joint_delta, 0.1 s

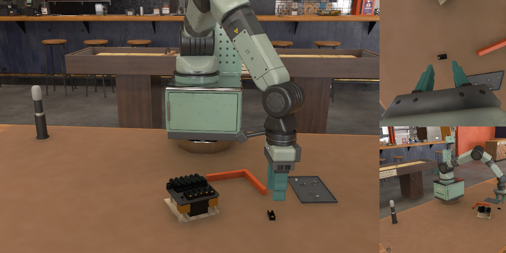R joints -9 60 26 92 -38 38 -43, 475 202 76, 0 -1 -100, -99 -12 0, 44. Camera 1282 79 502, -94 -10 -32, -10 99 0

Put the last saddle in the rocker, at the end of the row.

R496506497497498494502500
